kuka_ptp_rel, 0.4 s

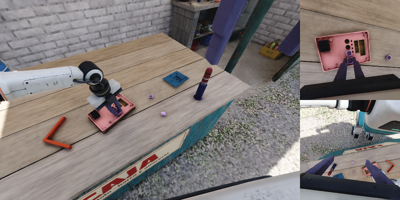R joints 136 49 -85 108 -46 115 -109, 303 -216 450, 1 0 -100, 1 100 0, 128. L joints 87 22 -106 81 -91 63 96, 534 72 45, 10 -13 -99, 59 -79 17, 22. Torso joints 346. Base. Camera 146 -15 551, 64 -13 -76, -20 -98 0

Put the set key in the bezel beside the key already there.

L: PTP_REL {A1 -0.42, A2 -0.10, A3 -0.15, A4 -0.24, A5 -0.28, A6 -0.37, A7 -0.03}
L: GRIP(0.0)
